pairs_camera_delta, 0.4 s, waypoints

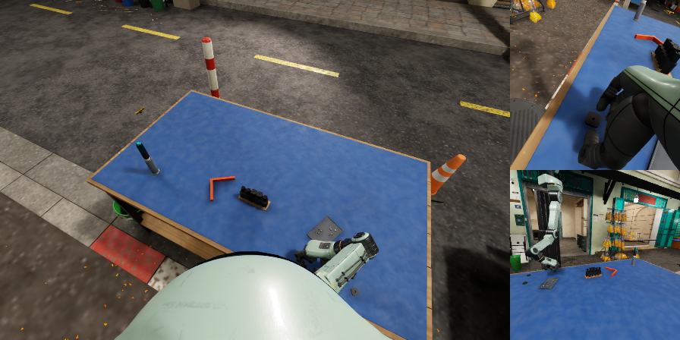R 222 403 903, -17 81 56, -86 -40 31, 22, tips 22 28 129, 22 85 130, 8 53 89, -14 49 79. Base. Camera 989, 0 -61 -79

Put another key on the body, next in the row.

position x=-18 y=+8 z=+29 rotation rx=+0.4 ry=-0.7 rz=-0.4 grip=-1 thumb thumb_x=+0 thumb_y=+0 thumb_z=+0 index index_x=+0 index_y=+0 index_z=+0 middle middle_x=+0 middle_y=+0 middle_z=+0 ring ring_x=+0 ring_y=+0 ring_z=+0 | base forward=+0 left=+0 turn_left=+0.0
